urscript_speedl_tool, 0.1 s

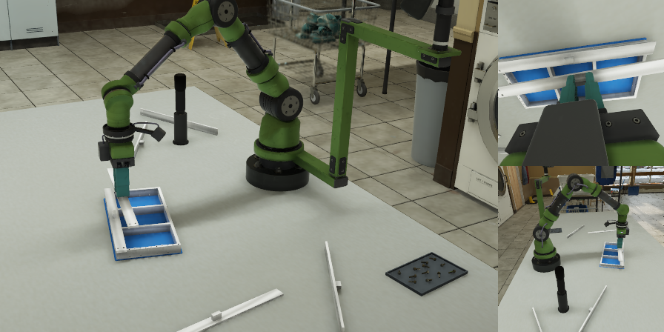R -268 693 1456, 0 100 0, -32 0 95, 17. Camera 1538, 1 40 92, 100 -3 0

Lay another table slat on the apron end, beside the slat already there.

speedl(in_tool([-0.016, -0.049, 0.073, -0.01, 0.00, 0.13]), a=5)
rq_move(255)
